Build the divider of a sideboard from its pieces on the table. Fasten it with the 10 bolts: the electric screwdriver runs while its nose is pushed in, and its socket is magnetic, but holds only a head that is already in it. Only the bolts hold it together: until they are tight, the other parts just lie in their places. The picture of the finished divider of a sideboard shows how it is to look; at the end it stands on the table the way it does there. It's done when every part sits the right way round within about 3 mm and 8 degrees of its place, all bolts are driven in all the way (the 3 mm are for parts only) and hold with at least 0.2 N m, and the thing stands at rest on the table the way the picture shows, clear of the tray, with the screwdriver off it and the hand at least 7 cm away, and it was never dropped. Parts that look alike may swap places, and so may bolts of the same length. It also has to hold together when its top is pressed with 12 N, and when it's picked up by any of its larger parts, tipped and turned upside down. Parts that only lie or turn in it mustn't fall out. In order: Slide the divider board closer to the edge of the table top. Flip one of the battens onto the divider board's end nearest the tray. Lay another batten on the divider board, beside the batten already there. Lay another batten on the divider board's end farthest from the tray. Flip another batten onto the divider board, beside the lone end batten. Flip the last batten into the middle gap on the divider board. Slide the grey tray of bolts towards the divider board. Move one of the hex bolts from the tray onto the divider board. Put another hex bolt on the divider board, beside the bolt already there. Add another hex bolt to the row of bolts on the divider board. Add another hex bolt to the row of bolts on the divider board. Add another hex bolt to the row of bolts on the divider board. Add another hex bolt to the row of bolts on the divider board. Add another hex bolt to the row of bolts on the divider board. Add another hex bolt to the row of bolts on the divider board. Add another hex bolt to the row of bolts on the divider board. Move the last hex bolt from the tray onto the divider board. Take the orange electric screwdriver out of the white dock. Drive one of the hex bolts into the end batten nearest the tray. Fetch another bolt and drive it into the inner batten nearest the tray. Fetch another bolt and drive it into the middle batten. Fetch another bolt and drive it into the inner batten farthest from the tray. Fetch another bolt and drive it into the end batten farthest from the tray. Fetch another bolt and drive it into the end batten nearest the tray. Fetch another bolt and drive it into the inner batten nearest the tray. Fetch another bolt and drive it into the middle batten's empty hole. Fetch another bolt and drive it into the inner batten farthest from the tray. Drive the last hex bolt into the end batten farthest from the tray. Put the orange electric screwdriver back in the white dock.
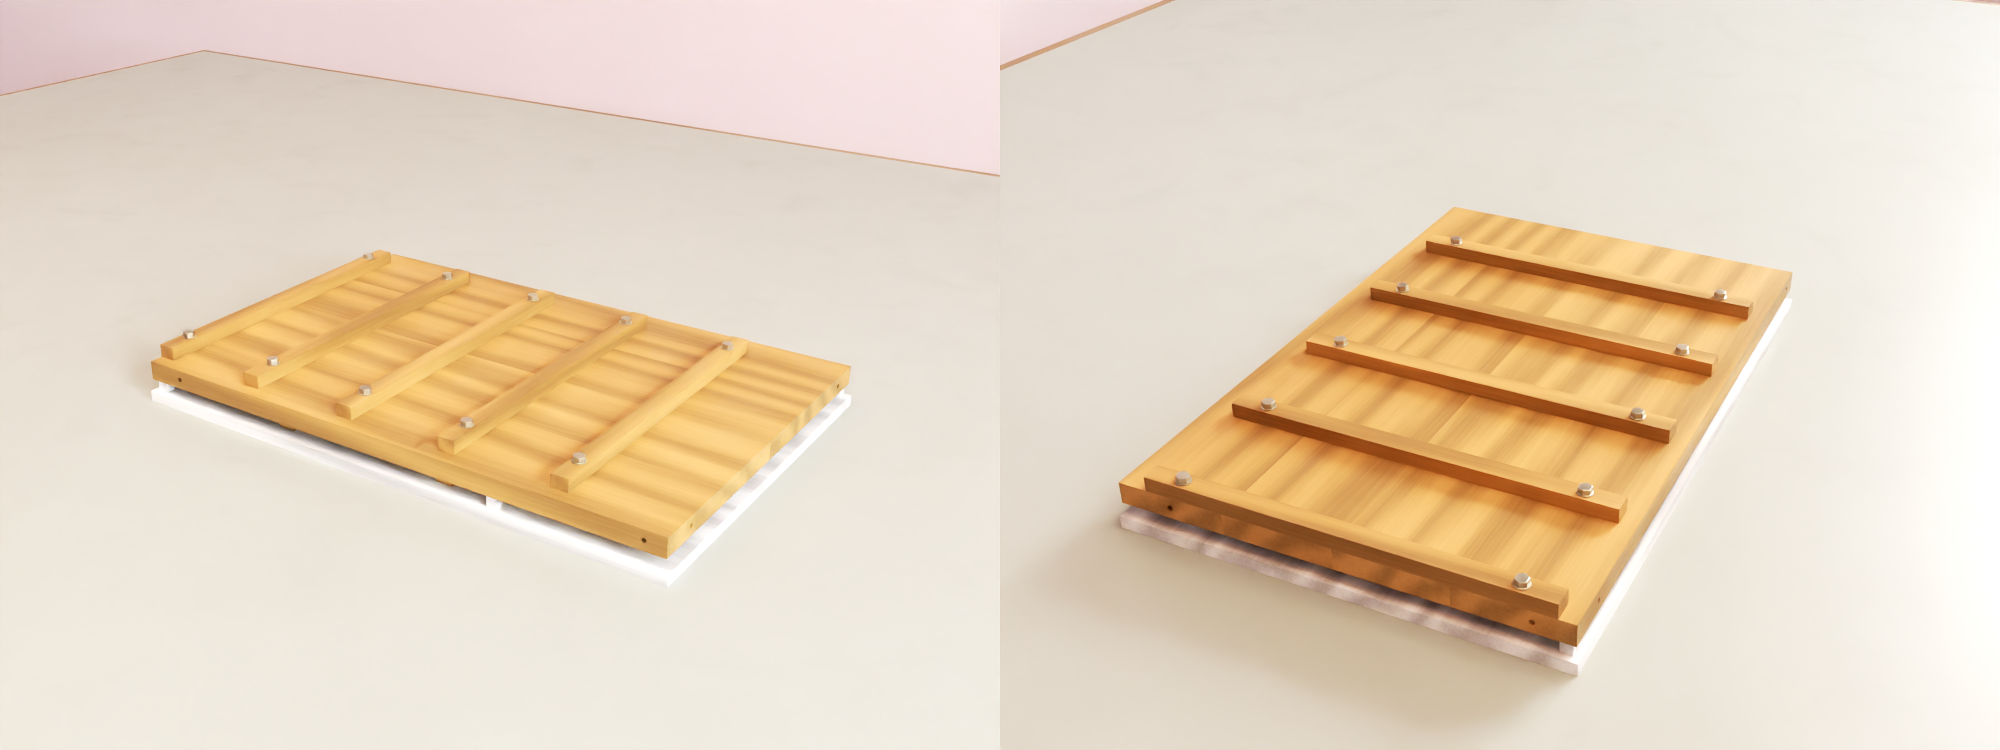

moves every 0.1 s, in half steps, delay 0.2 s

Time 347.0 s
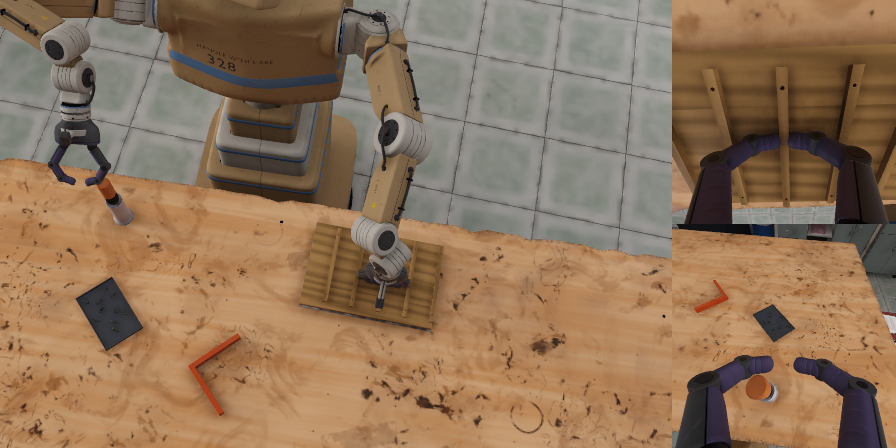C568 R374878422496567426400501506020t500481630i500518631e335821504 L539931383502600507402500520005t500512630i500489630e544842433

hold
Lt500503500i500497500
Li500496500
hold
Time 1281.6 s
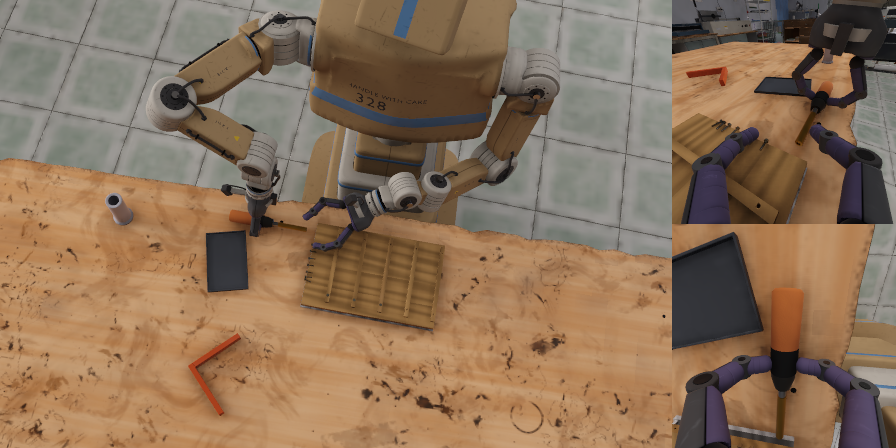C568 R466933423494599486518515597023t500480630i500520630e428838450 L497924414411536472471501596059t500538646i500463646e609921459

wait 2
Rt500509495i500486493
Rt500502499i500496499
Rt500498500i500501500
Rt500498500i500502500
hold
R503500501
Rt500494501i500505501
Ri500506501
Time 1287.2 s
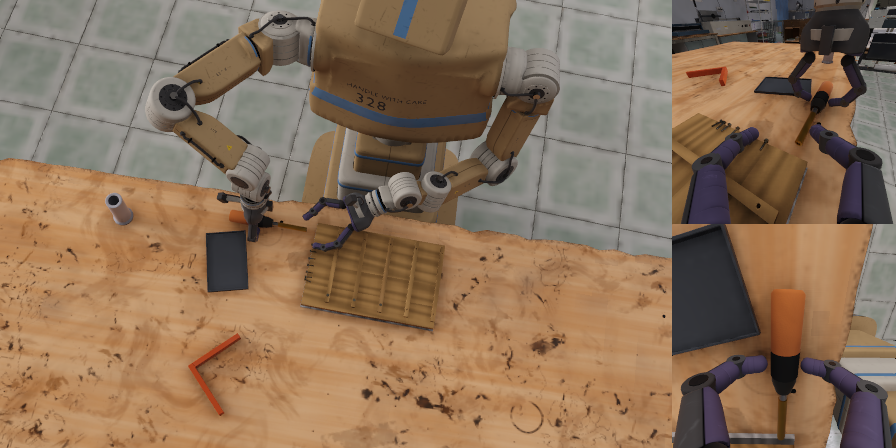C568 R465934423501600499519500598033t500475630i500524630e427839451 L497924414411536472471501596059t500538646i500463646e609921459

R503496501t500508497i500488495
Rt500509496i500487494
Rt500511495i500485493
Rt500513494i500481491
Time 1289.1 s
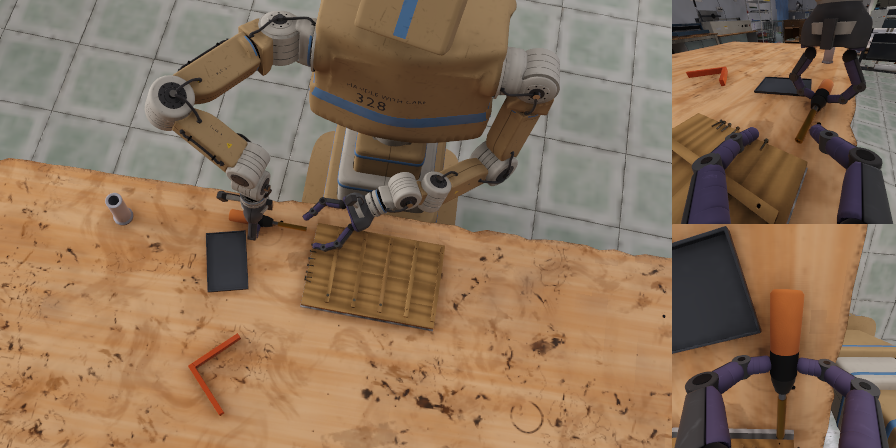C568 R465932423500600499519501598023t500480630i500520630e427838451 L497924414411536472471501596059t500538646i500463646e609921459

R501494502
hold
hold
hold
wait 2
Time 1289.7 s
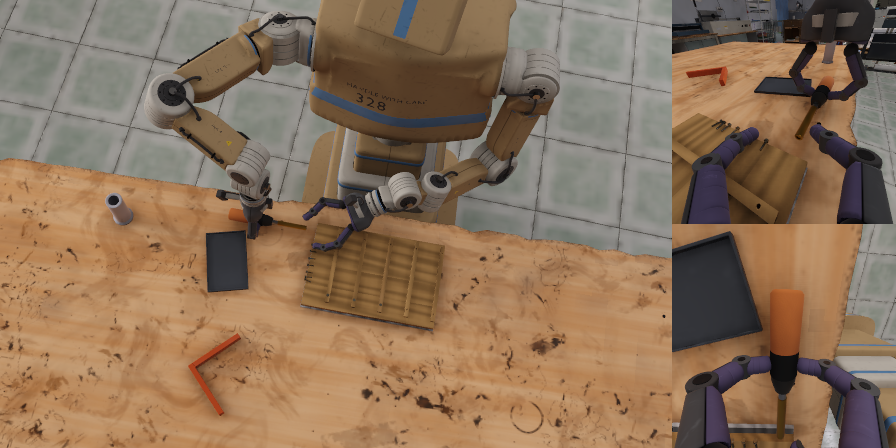C568 R465931423500600499519501598023t500480630i500520630e427837451 L497924414411536472471501596059t500538646i500463646e609921459

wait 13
R501494497499500503500
R501494493496500502500
R499494485492500502500e505494497
R498496479488500504500
R498496474487500505500
R498496474487500505500
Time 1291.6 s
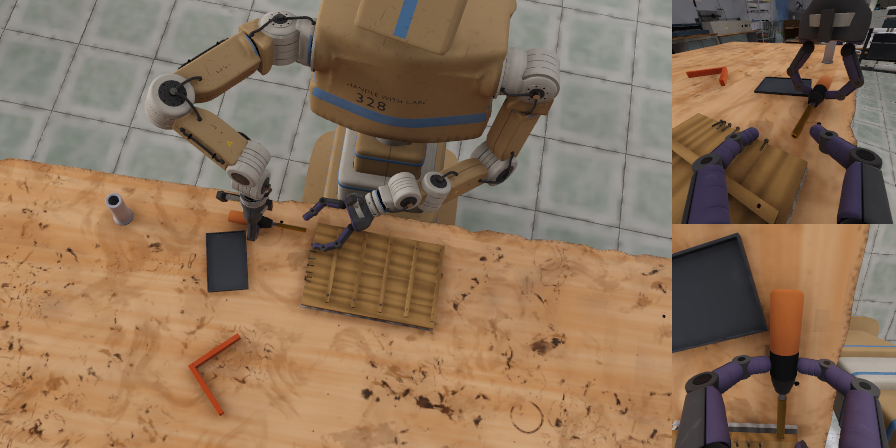C568 R465930421499600497519503598023t500480630i500520630e427837451 L497924414411536472471501596059t500538646i500463646e609921459

R502496477491500505500
R507498483493500504500
R509498491
R506498499
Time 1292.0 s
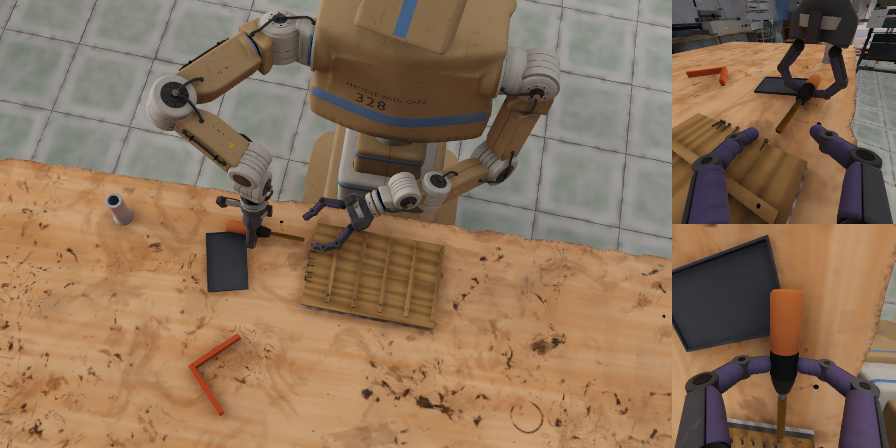C568 R464931415496599488519512597023t500480630i500520630e428837450 L497924414411536472471501596059t500538646i500463646e609921459

R505496502
hold
hold
hold
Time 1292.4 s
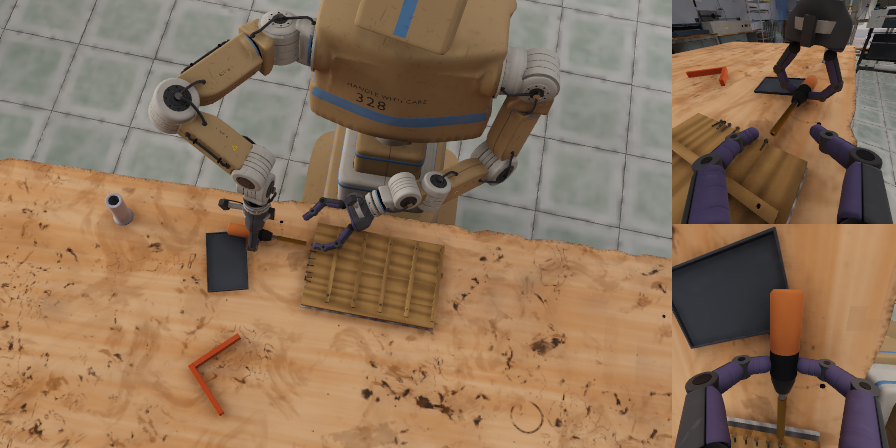C568 R465931413495599486519514597023t500480630i500520630e430837449 L497924414411536472471501596059t500538646i500463646e609921459

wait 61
Rt500514492
L502498504
R505494502 L504502507
R509492500 L505504509500502500500
R510492502t500513492 L505506511
R509494500 L505508511
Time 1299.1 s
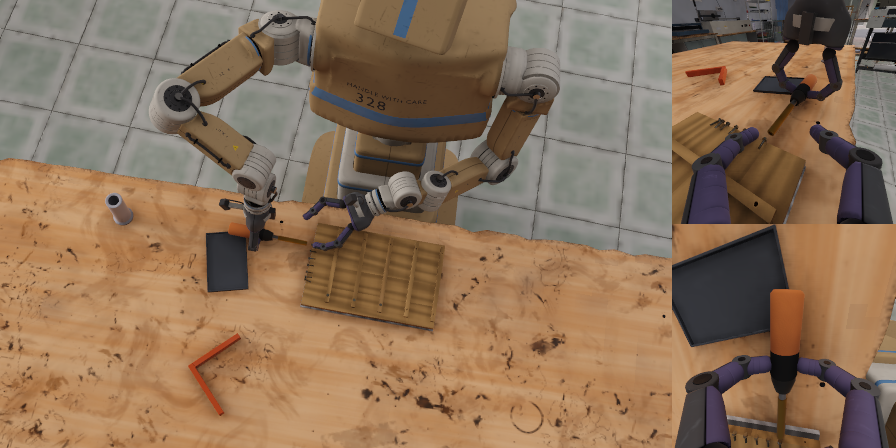C568 R466931413495599486519514597023t500480630i500520630e430837448 L498925415411536472471501596059t500538646i500463646e609921459

R507494501 L503506510
R505496502i500480490 L502502504
R504496500 L503500501
L503500501
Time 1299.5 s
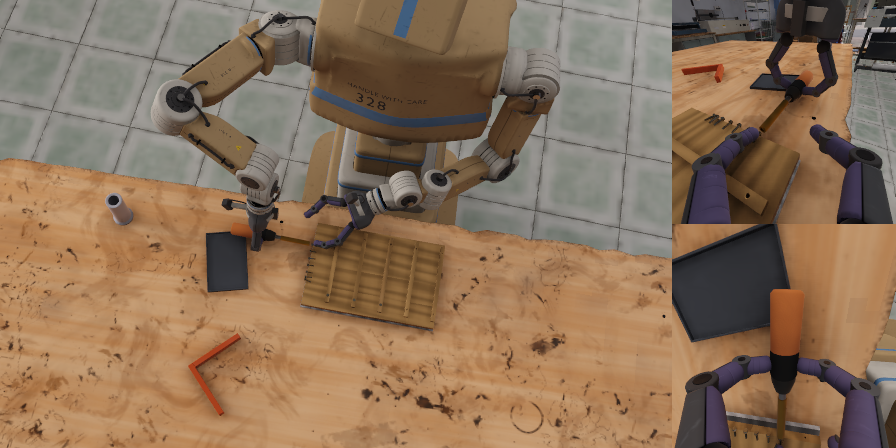C568 R467930413495599486519514597023t500480630i500520630e431836447 L498927416411536473471501596059t500538646i500463646e610921461

hold
R502496504i500481490
Rt500513493
Rt500512493
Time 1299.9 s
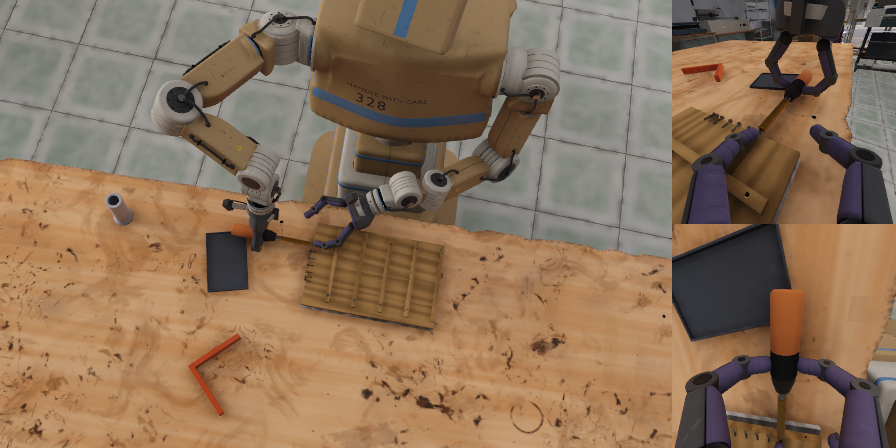C568 R467930413495599486519514597023t500480630i500520630e431837447 L498927416411536473471501596059t500538646i500463646e611921461

hold
L503498501
L501502502
Ri500482490 L501504502
L501506502
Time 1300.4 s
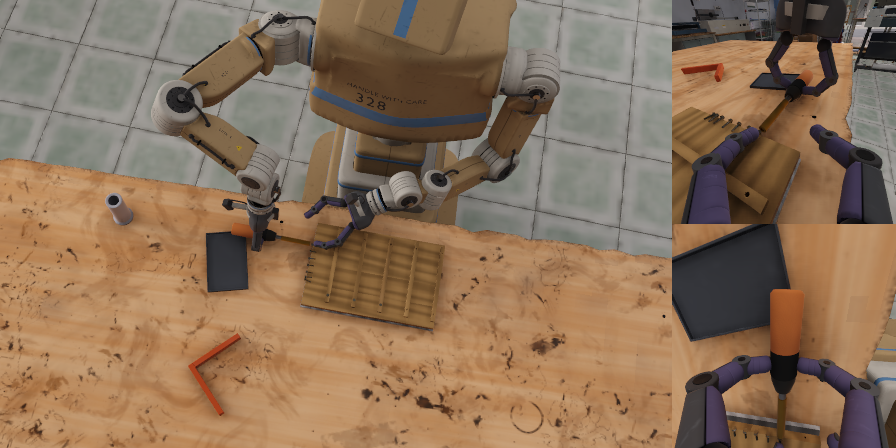C568 R467930413495599486519514597023t500480630i500520630e431837447 L498927416411536473471501596059t500538646i500463646e611921461

L503506501
hold
hold
hold
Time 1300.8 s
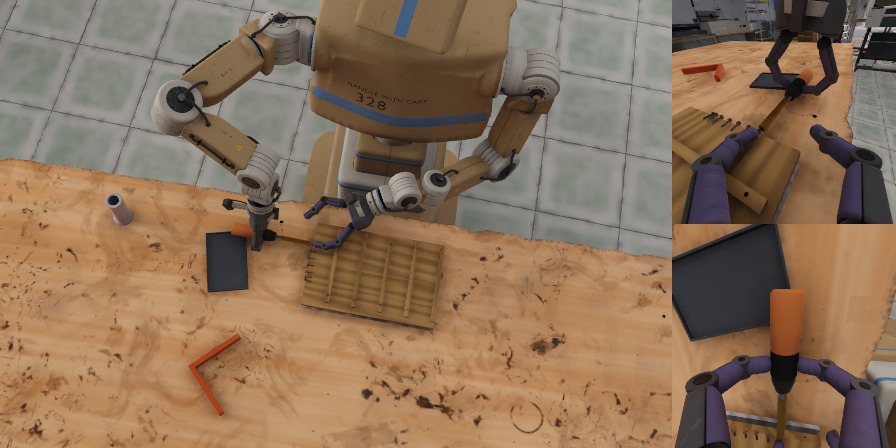C568 R467930413495599486519514597023t500480630i500520630e431837447 L498928416410535473472502596059t500538646i500462646e611922461

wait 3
Le488504515
Li500499501
L502504504i500499501
hold
hold
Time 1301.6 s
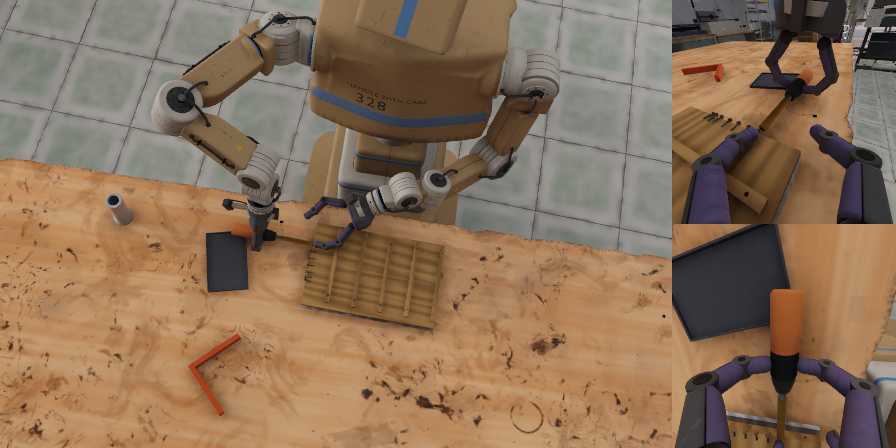C568 R467931413495599486519514597023t500480630i500520630e431837447 L498928416410535473472502596059t500538646i500462646e609922463

hold
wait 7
Li500501500
hold
hold
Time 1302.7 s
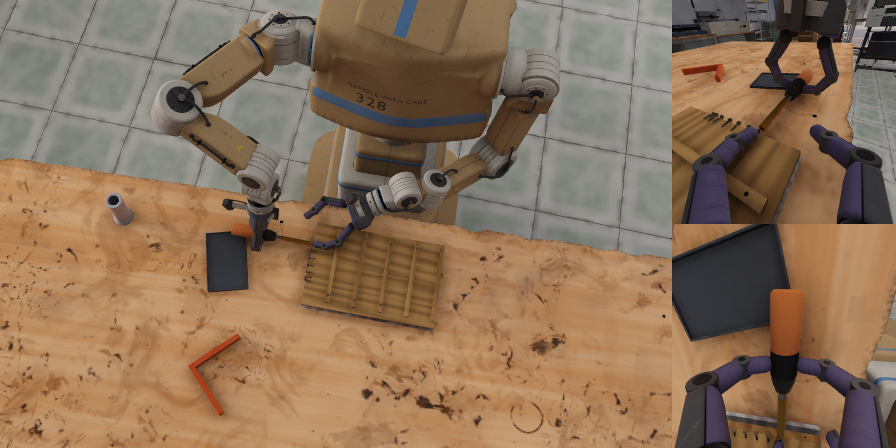C568 R467930413495599486519514597023t500480630i500520630e431837447 L498928416410535473471502596060t500538646i500462647e609922463

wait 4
R503496501
hold
R504496500
R504496500
R504496500
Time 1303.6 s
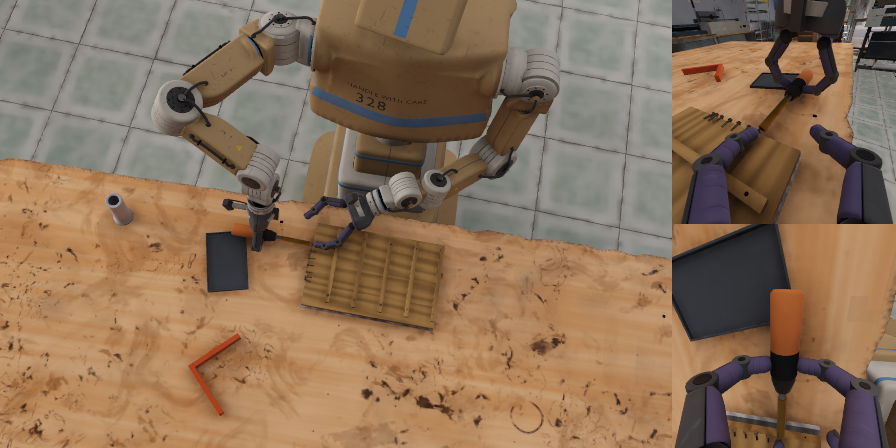C568 R467931413495599486519514597023t500480630i500520630e431837447 L498928416410535473471502596059t500538646i500462647e609922463

hold
R504494500
R505496502
hold
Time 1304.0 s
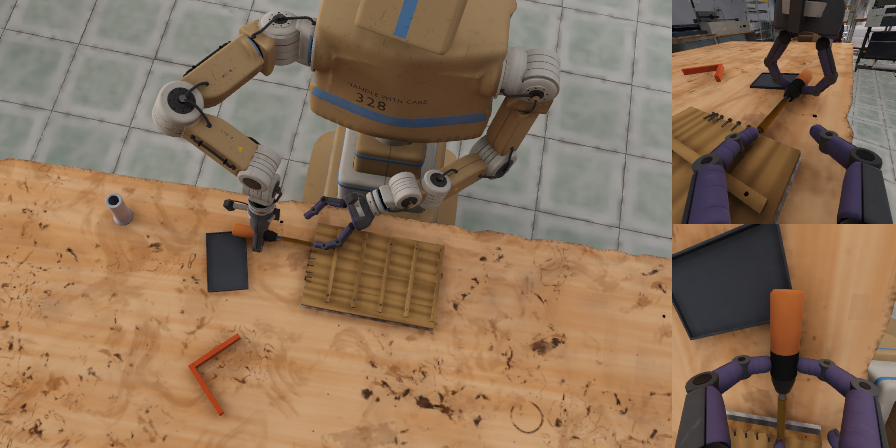C568 R468931413495599486519514597023t500480630i500520630e431837447 L498928416410535473471502596059t500538646i500462647e609922463

R503496501
hold
hold
hold
hold
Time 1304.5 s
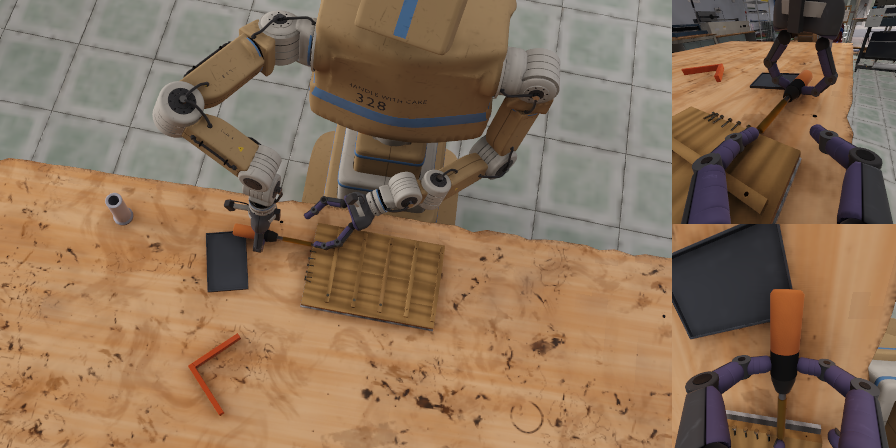C568 R468931413495599486519514597023t500480630i500520630e432837446 L498928416410535473471502596059t500538646i500462646e609922463

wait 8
Li500500499
hold
hold
hold
Li500500501
hold
hold
hold
hold
hold
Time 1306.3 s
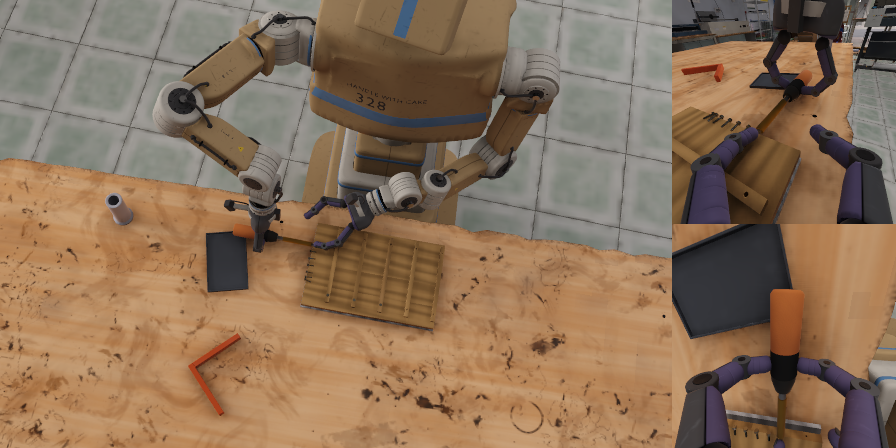C568 R468931413495599486519514597023t500480630i500520630e432837446 L498928416410535473472502596060t500538646i500462646e609922463

hold
Rt500512494
Ri500481490
Li500501501
hold
R505496502i500482490
R509496500
R511494499
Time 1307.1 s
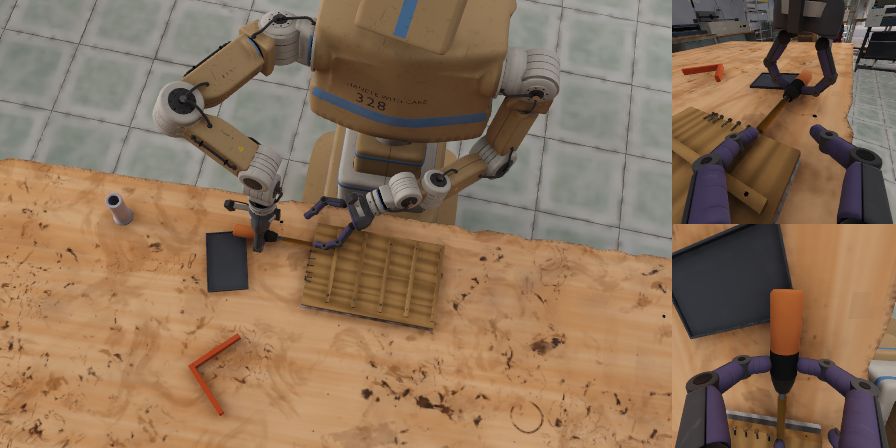C568 R468931413495599486519514597023t500480630i500520630e432837446 L498928416410535473471502596060t500538646i500462647e609922463

R511494499
R511494499
R511494499499500498500
R509494500
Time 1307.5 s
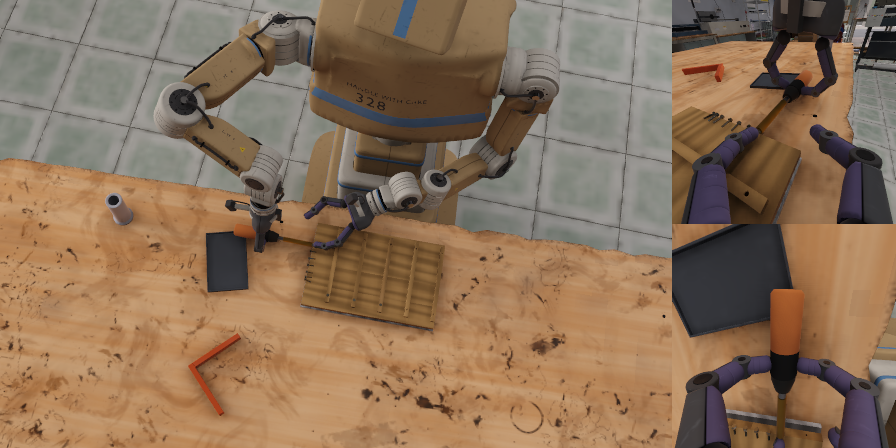C568 R469931413495599487519514597023t500480630i500520630e433837446 L498928416411535472471502596060t500538646i500462647e609922463

R505496502t500511493 Li500502500
R504494503
R501494502 Li500503500
R501494502
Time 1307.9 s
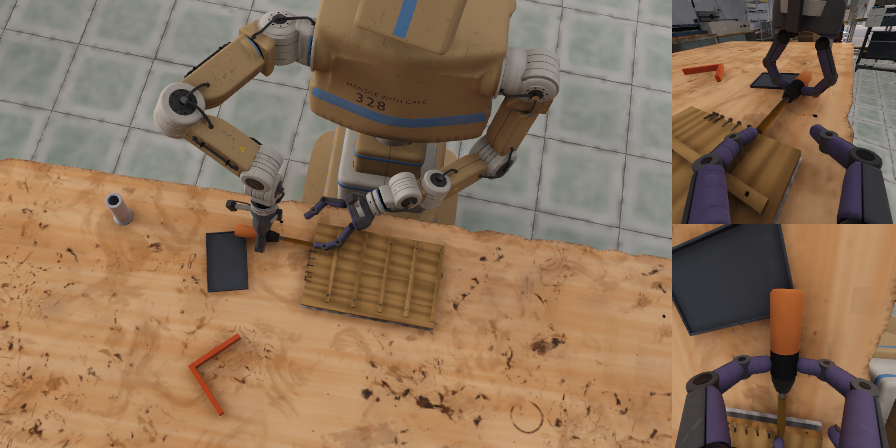C568 R469931412496599486519514597023t500480630i500520630e432837446 L498928416411535472471502596061t500538646i500461647e609922463

R501494502
Li500503499
Li500504499
hold
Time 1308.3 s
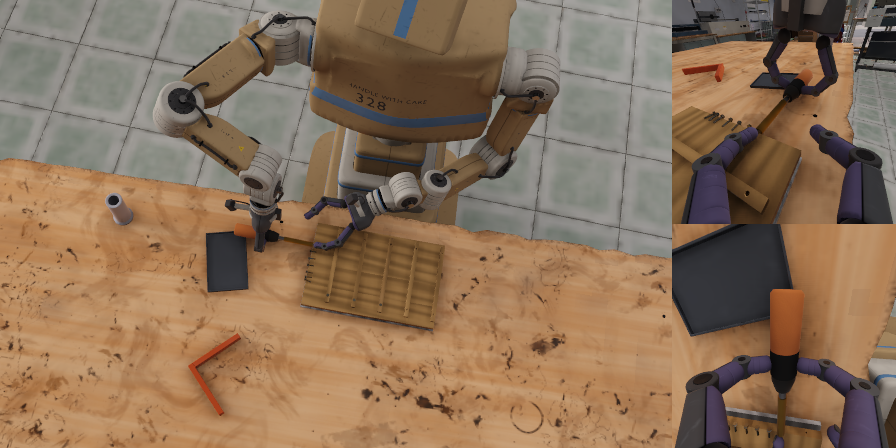C568 R469930413496599486519514597023t500480630i500520630e432837446 L498928416411535473471502596060t500538646i500461647e609922463

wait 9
Li500504501
hold
hold
Li500504500
hold
hold
hold
hold
hold
hold
Li500504499
hold
hold
hold
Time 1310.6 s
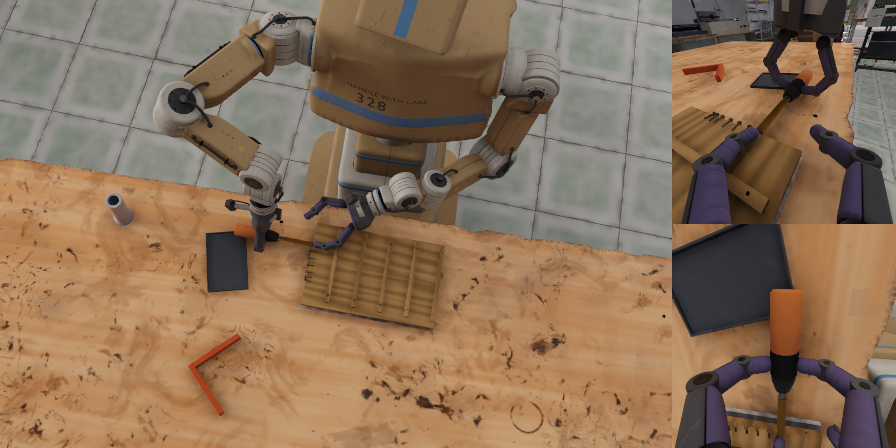C568 R469930413496599486519514597023t500480630i500520630e432837446 L498928416411535472471502596059t500538646i500462647e609922463

Li500503500
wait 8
L503502505
L503500505
L502500504
L501498502
L501496502i500502501
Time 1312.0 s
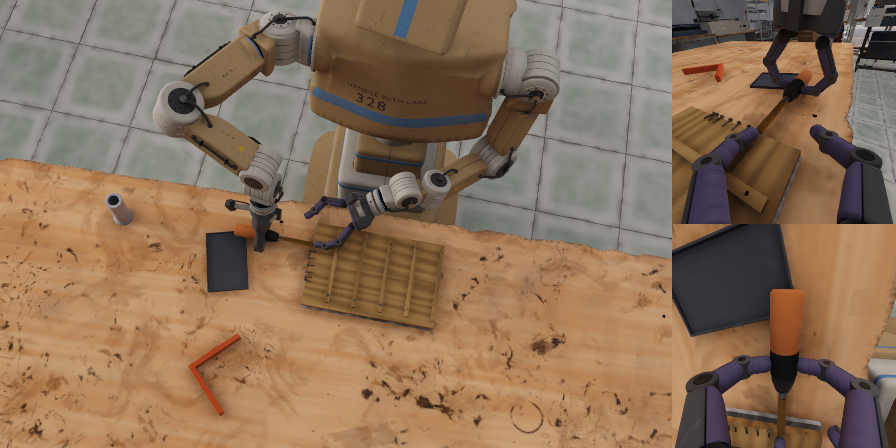C568 R469930413496599486519514597023t500480630i500520630e432837446 L498928416411535473471502596059t500538646i500462646e609922463

L501494502i500501501
L502492499i500500501
R501496502 L502490499
R499496503 L502488499i500498500
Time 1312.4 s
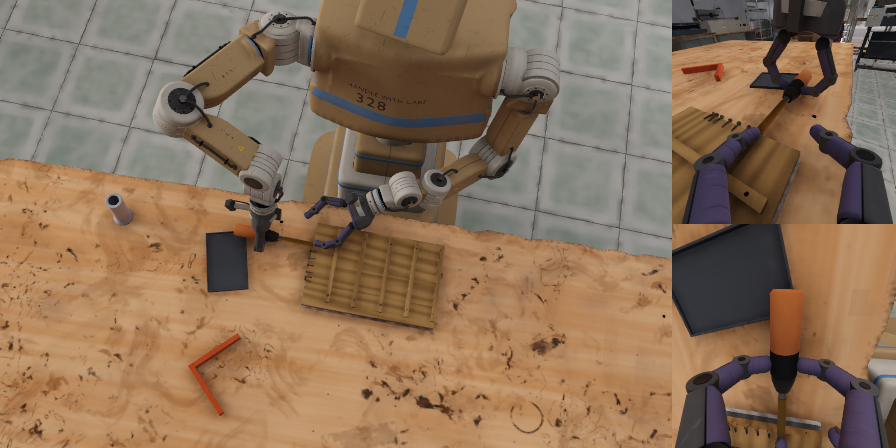C568 R469930413496599486519514597023t500480630i500520630e432837446 L498927416411536473471501596057t500538646i500465647e609922463

R495496503 L501488497
R491498505 L500490496
R487498505 L500492496
R488496506 L501496497
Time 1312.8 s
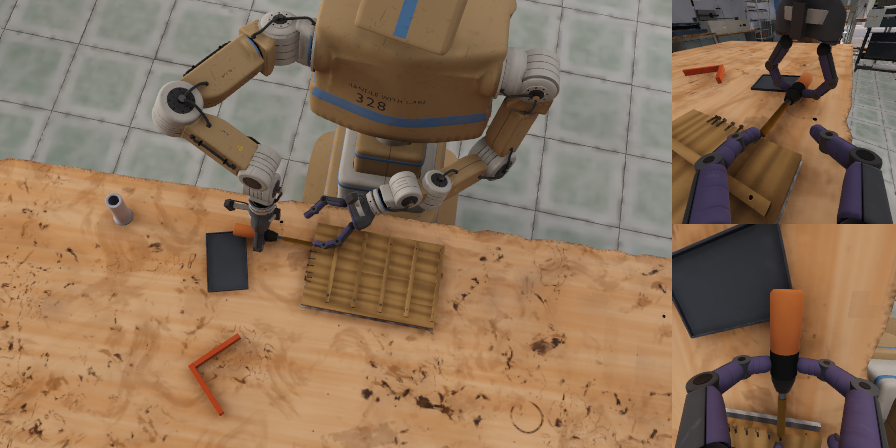C568 R468930413496599486519514597023t500480630i500520630e431837447 L498926416411536473471501596058t500538646i500463647e609922462

R491494505 L501496497
R494494505
L503498501
R501496502
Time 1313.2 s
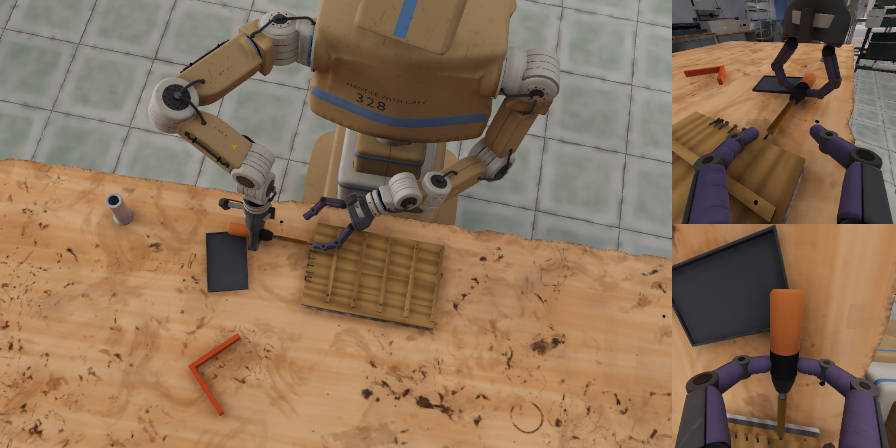C568 R465930413496599486519514597023t500480630i500520630e429837449 L498925414411536473471501596059t500538646i500463647e608922461

hold
hold
hold
hold
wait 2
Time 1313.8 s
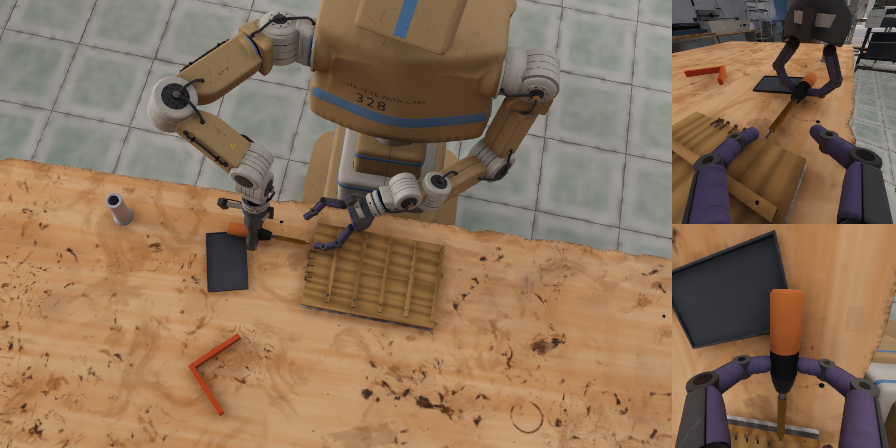C568 R465930414496599486519514597023t500480630i500520630e429837450 L498925414411536473471501596059t500538646i500463647e608922461

hold
hold
hold
hold
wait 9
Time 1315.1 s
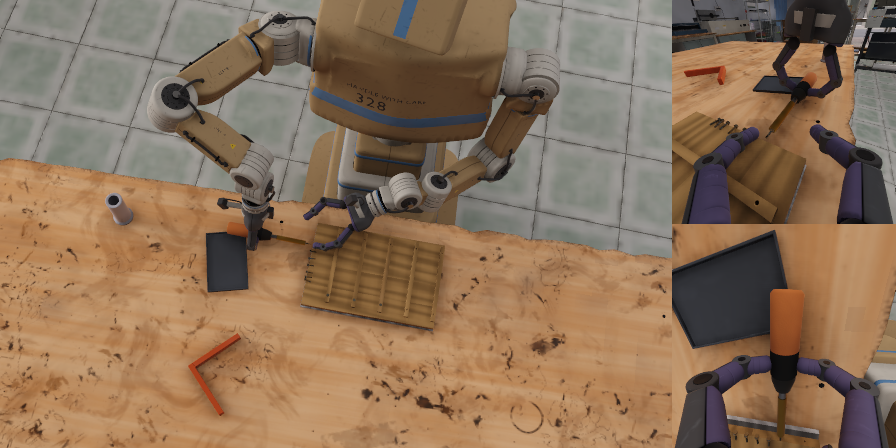C568 R465930414496599486519514597023t500480630i500520630e429837450 L498925414411536473471501596059t500538646i500463647e608922461

hold
hold
hold
hold
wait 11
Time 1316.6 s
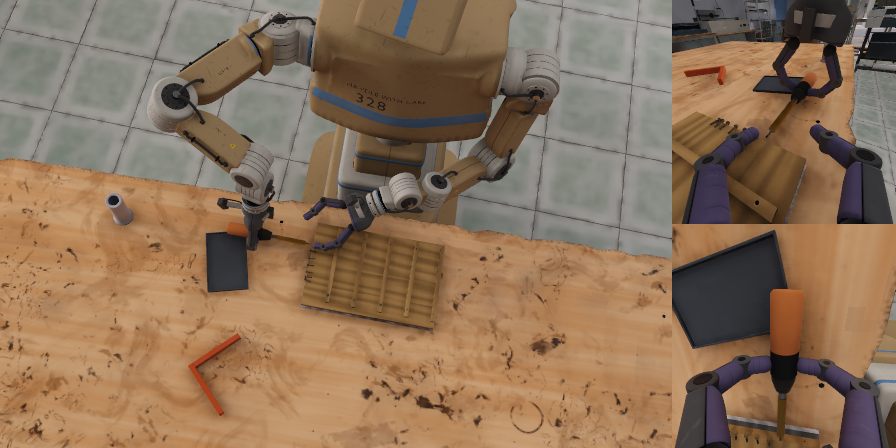C568 R465930414496599486519514597023t500480630i500520630e429837450 L498925414411536473471501596059t500538646i500463647e608922461

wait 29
Ri500482491
hold
hold
hold
hold
hold
hold
hold
hold
hold
hold
L504496503
R501492502 L509490504
R499488503 L519482506
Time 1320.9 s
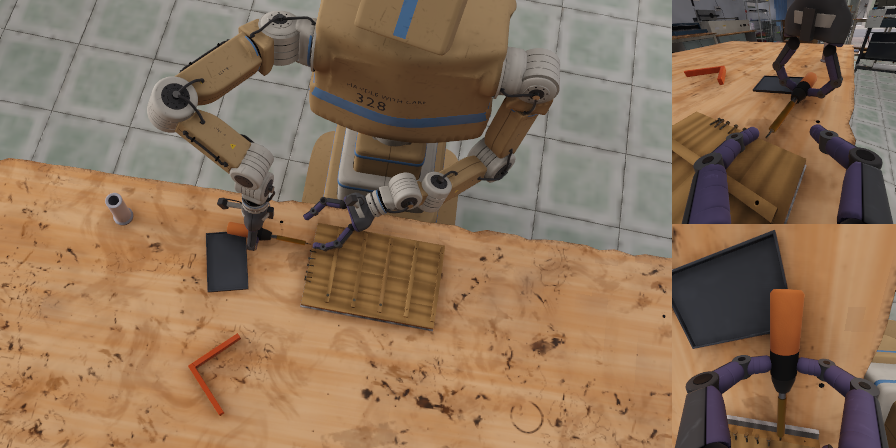C568 R465930414496599486519514597023t500480630i500520630e429837450 L498925414411536473471501596059t500538646i500463647e608922461

R499478503 L531470509
R498466501e499478507 L544456511
R502454499499504498500 L554446504499500503500
R507446496499510494500 L559442493497498504500
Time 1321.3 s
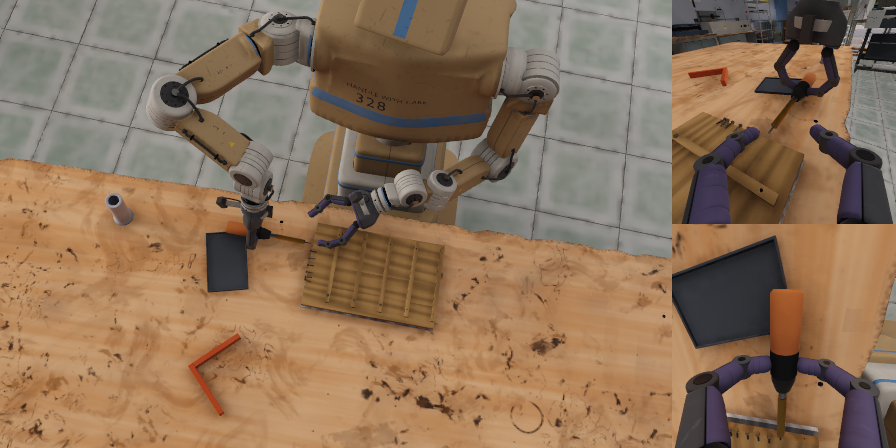C568 R464928414496599486519514597023t500480630i500520630e428836450 L502921415411536473471501596059t500538646i500463647e610922461

R520448490497520486500 L562446476496496506500
R532452484495530480500 L564450459496496511500t500499500
R541460479494538474500i500483491 L567456451496496511500
R546466477494542470500 L570460447495494512500
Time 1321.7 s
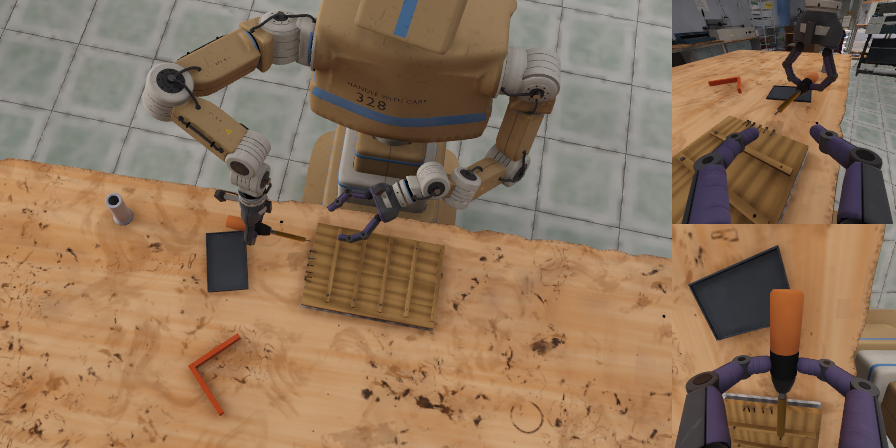C568 R466918412500599485528514595023t500480630i500520630e427831453 L514910413410533470469502595059t500538646i500463647e618921457

R549470477497544468500 L570462444496494513500
R547474478499544467500e493506508 L570464442496494513500
R546476479498544465500 L569462441494492514500
R543476478501542466500 L567458442493492513500
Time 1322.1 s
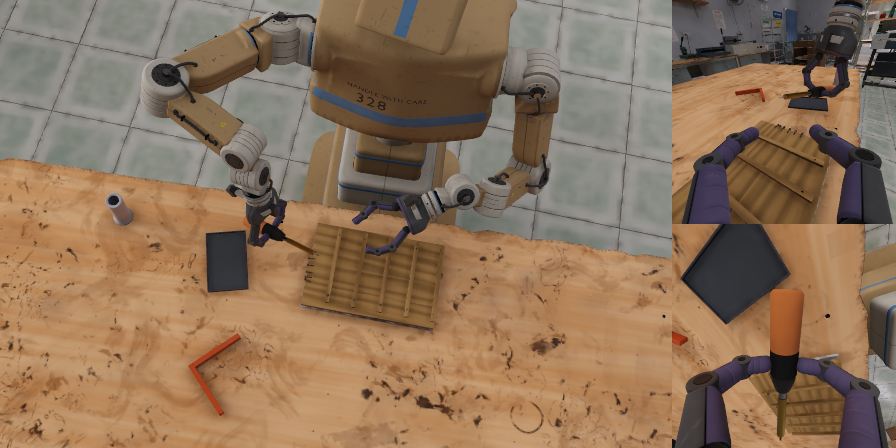C568 R476912407515597479557509581023t500480630i500520630e425831455 L528901402409524466465502594058t500538646i500463647e630918450

R543478478503542465500 L564458445495494512500
R545482477506542463500 L567462446496494513500
R544480480506540463500 L569464445494492514500
R544480480509540464500 L570464447493492513500
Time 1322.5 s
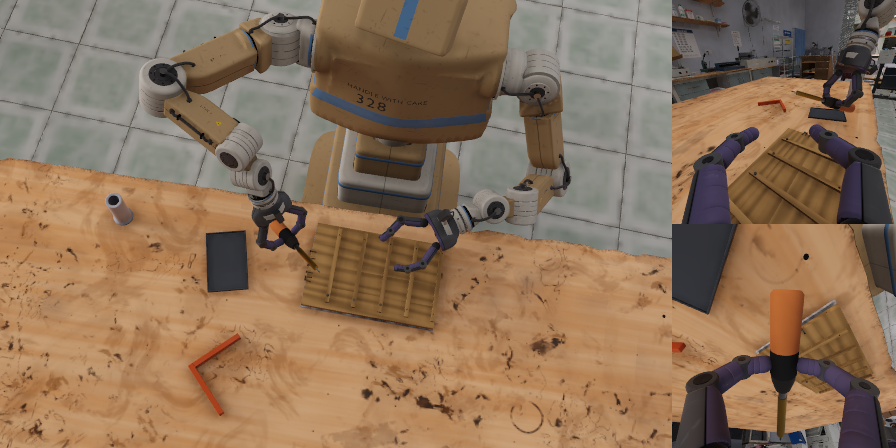C568 R486907402532591472581490558023t500480630i500520630e423834457 L543893388409514461460502592058t500538646i500463647e641915446

R545482482511538463500 L562466455495494512500
R548482480511538461500 L553468460496496511500
R546482481512538462500 L537476472496496506500
R544480480514536461500e503518492 L521486485497496504500
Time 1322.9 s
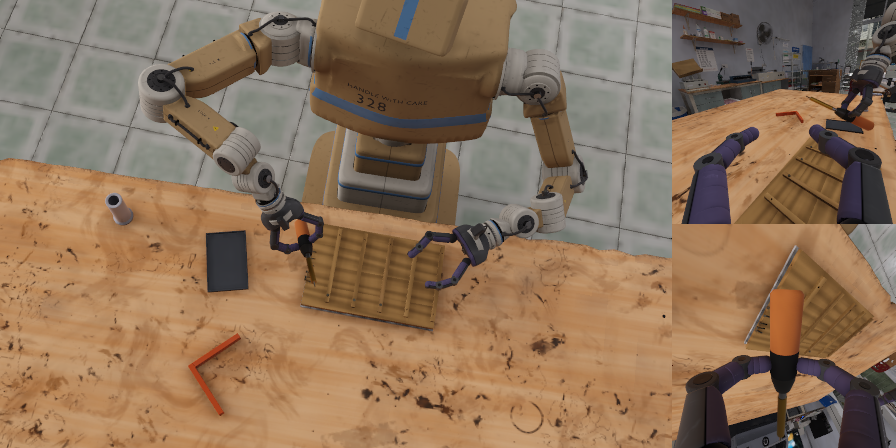C568 R496904397546582466588463530023t500480630i500520630e423839456 L557885377410504456456502590058t500538646i500463647e649911445

R542482481514536461500 L511492495499498503500e501494502
R541486479514534461500
R541492479518534460500
R540484477520532459500t500512493e506526490
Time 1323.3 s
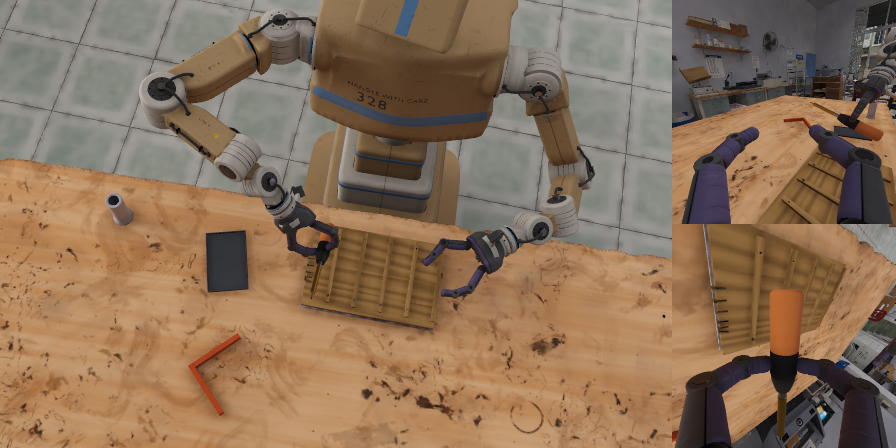C568 R506900392557571459578438501023t500480630i500520630e423843455 L563881372411500454454502589058t500538646i500463647e651908446

R540486482520532459500 L499498503
R541486484520532459500
R543488483521528458500
R540490482521528458500
